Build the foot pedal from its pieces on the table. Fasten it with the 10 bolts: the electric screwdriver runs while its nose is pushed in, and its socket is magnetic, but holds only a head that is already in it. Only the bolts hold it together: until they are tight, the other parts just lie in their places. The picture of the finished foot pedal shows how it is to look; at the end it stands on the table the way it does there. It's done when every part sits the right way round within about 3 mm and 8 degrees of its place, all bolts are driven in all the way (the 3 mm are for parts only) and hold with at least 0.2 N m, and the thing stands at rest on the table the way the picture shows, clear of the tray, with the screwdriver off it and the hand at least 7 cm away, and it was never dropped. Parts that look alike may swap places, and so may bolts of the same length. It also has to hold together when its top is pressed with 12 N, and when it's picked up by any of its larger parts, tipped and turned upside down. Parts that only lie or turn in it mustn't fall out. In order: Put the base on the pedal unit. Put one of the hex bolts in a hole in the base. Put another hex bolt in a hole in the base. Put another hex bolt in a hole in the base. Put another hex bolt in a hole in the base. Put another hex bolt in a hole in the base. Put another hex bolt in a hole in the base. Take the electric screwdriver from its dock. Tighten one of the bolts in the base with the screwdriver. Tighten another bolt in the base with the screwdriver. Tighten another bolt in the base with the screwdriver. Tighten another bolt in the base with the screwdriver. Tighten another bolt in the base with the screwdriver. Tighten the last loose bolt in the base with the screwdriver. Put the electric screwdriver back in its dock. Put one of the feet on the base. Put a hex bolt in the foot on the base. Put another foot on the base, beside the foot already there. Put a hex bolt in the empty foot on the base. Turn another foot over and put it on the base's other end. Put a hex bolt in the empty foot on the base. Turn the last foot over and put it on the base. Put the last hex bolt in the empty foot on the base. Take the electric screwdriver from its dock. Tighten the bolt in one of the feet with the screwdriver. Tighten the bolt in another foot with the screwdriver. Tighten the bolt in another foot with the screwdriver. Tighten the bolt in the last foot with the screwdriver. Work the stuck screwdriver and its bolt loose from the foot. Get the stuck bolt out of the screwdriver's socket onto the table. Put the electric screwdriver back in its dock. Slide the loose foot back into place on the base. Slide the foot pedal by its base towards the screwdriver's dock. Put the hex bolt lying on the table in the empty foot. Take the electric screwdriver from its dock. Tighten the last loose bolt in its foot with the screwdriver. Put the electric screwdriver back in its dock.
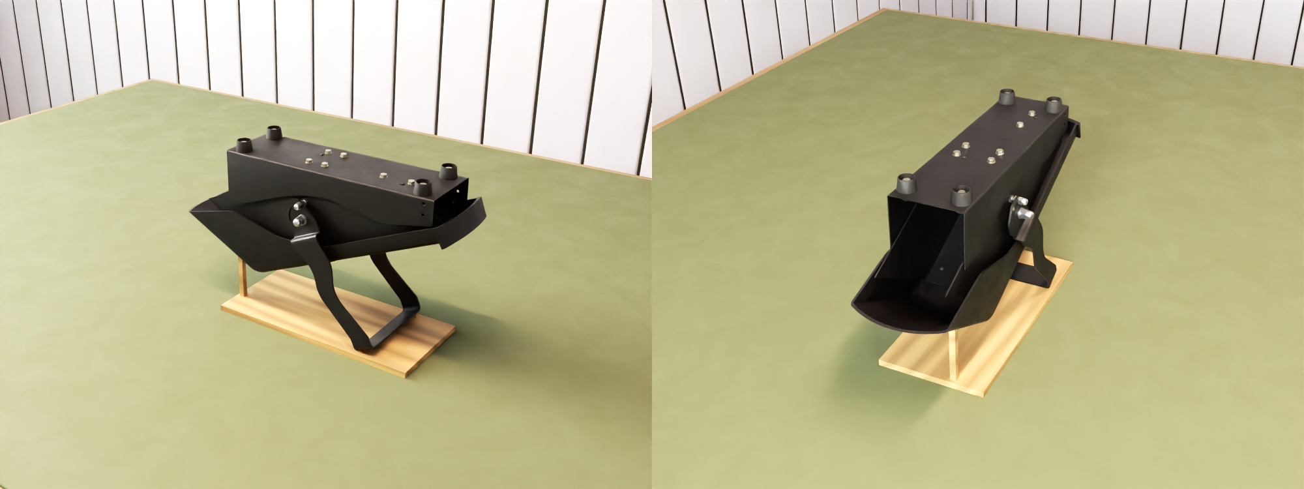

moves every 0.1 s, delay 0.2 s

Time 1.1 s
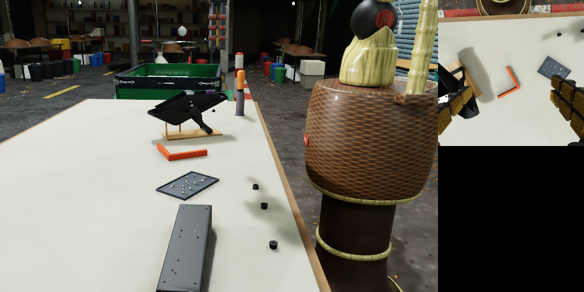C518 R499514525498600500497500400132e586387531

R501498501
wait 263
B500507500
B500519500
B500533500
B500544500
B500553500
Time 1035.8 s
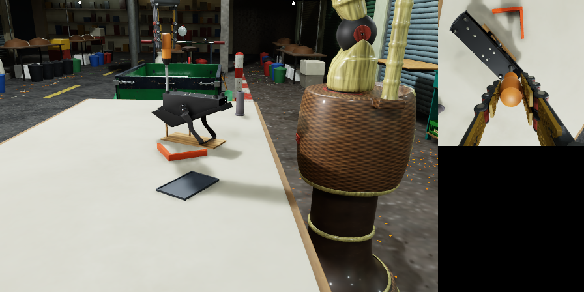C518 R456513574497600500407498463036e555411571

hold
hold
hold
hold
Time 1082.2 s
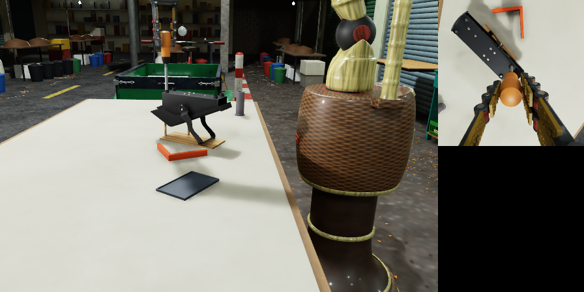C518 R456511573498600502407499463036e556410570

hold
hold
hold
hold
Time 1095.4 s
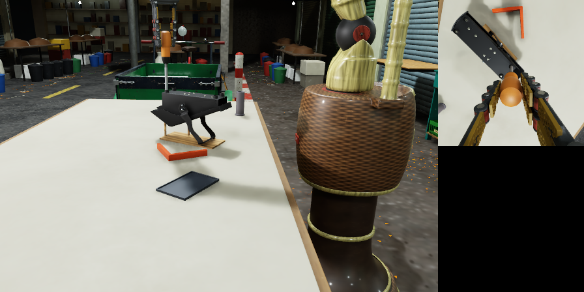C518 R456511573498600502407499463036e556410570

hold
hold
hold
hold
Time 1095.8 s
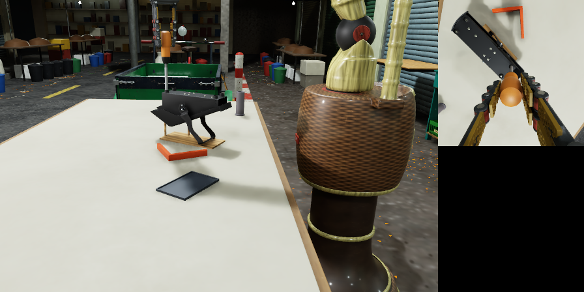C518 R456511573498600502407499463036e556410570

hold
hold
hold
hold
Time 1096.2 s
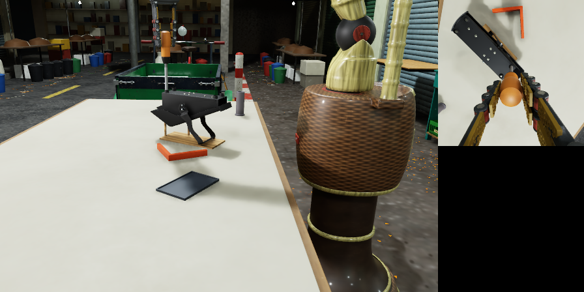C518 R456511573498600502407499463036e556410570

hold
hold
hold
hold
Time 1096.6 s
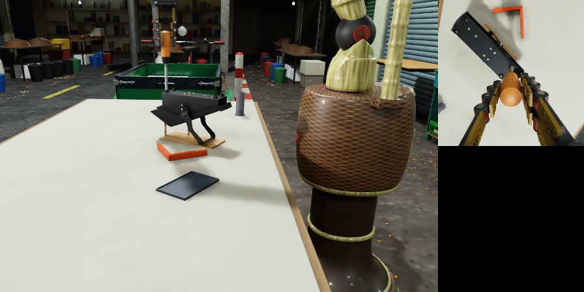C518 R456511573498600502407499463036e556410570

hold
hold
hold
hold
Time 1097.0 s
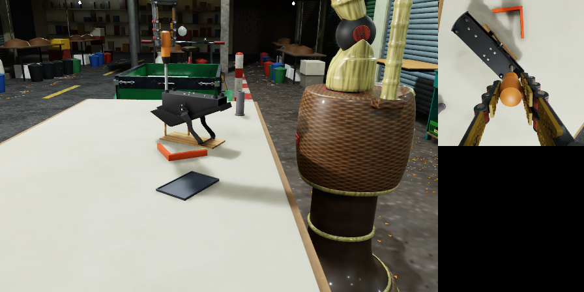C518 R456511573498600502407499463036e556410570

hold
hold
hold
hold
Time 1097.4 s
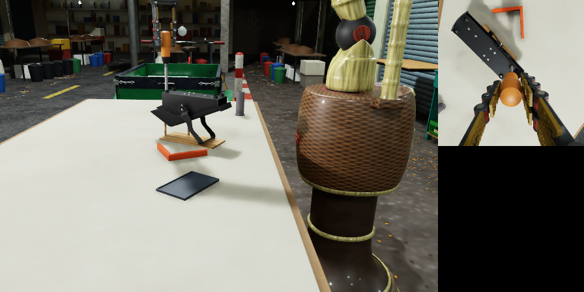C518 R456511573498600502407499463036e556410570

hold
hold
hold
hold
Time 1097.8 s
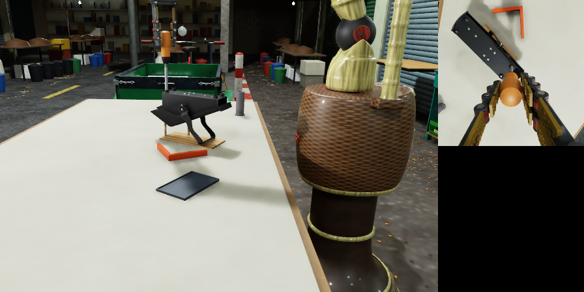C518 R456511573498600502407499463036e556410570

hold
hold
hold
hold
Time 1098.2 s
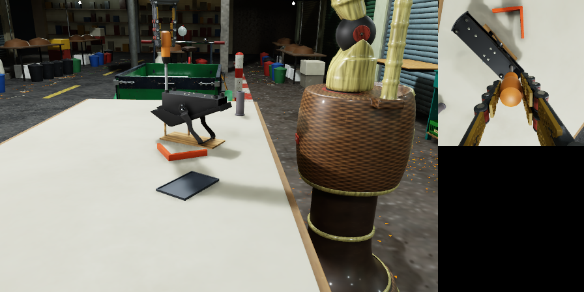C518 R456511573498600502407499463036e556410570

hold
hold
hold
hold
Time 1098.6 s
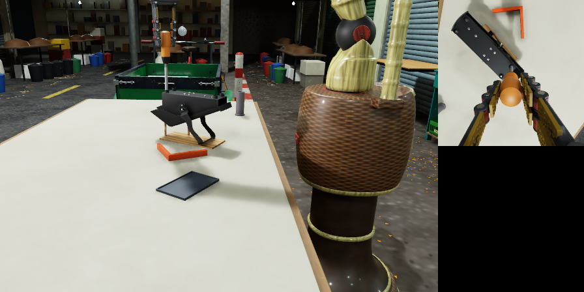C518 R456511573498600502407499463036e556410570

hold
hold
hold
hold
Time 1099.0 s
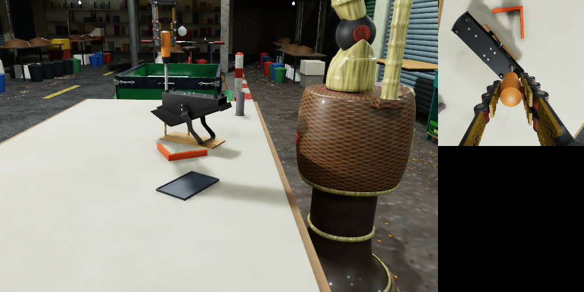C518 R456511573498600502407499463036e556410570

hold
hold
hold
hold
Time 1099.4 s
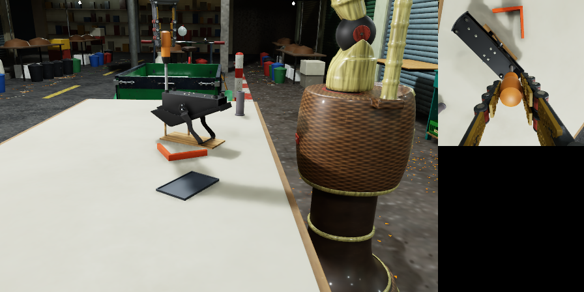C518 R456511573498600502407499463036e556411570

hold
hold
hold
hold
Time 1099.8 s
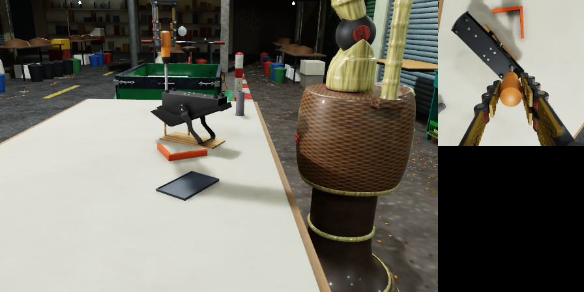C518 R456511573498600502407499463036e556410570

hold
hold
hold
hold
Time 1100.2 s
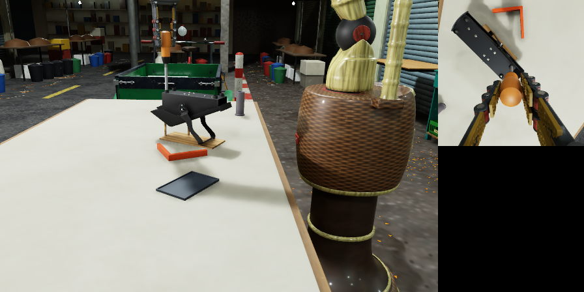C518 R456511573498600502407499463036e556411570

hold
hold
hold
hold
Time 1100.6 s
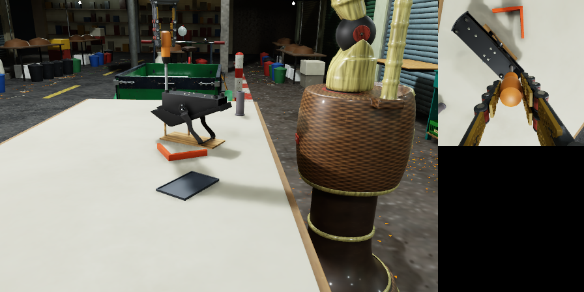C518 R456511573498600502407499463036e556410570

hold
hold
hold
hold
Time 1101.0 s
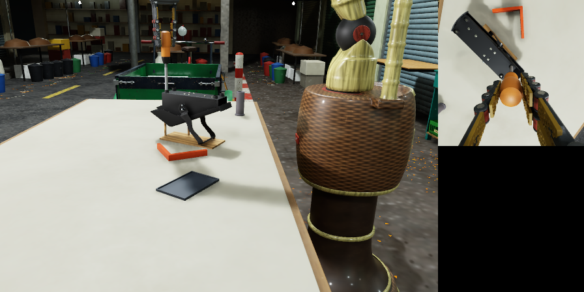C518 R456511573498600502407499463036e556411570

hold
hold
hold
hold
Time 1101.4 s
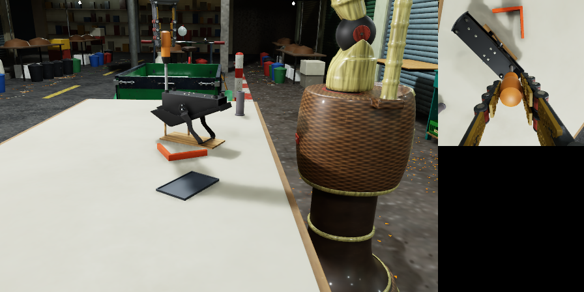C518 R456511573498600502407499463036e556410570

hold
hold
hold
hold
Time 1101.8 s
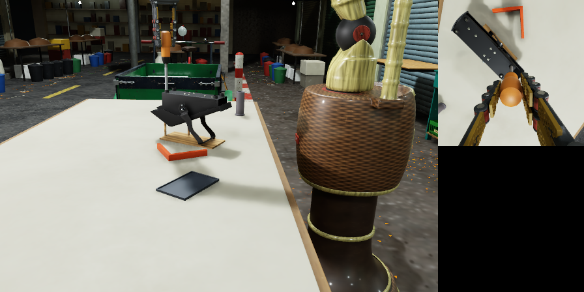C518 R456511573498600502407499463036e556410570

hold
hold
hold
hold
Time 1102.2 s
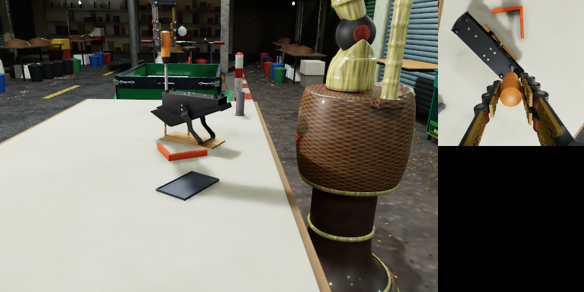C518 R456511573498600502407499463036e556410570

hold
hold
hold
hold
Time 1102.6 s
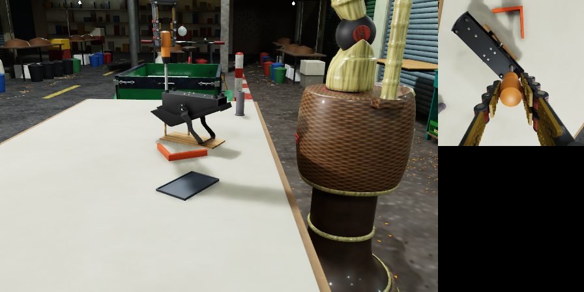C518 R456511573498600502407499463036e556411570

hold
hold
hold
hold
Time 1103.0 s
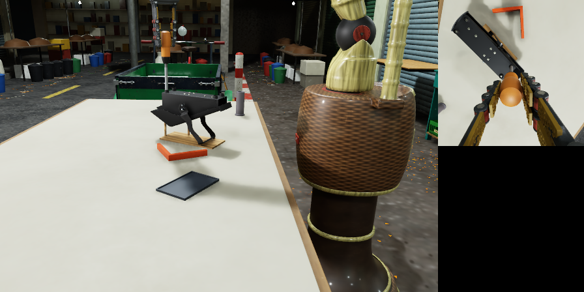C518 R456511573498600502407499463036e556411570

hold
hold
hold
hold
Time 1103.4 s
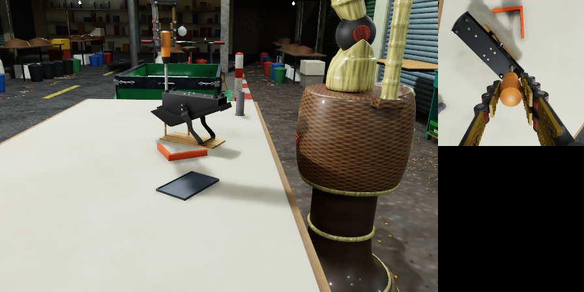C518 R456511573498600502407499463036e556411570

hold
hold
hold
hold
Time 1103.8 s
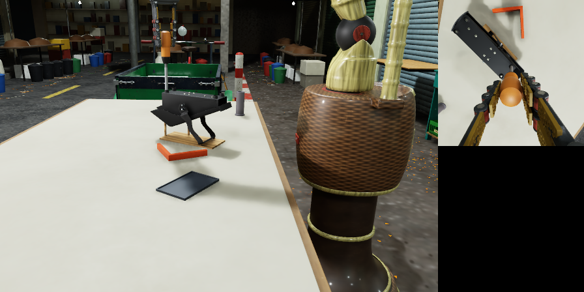C518 R456511573498600502407499463036e556411570

hold
hold
hold
hold
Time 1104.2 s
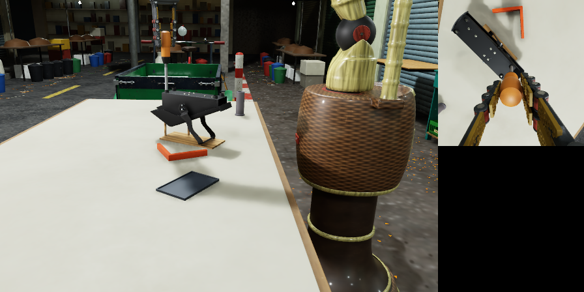C518 R456511573498600502407499463036e556411570

hold
hold
hold
hold
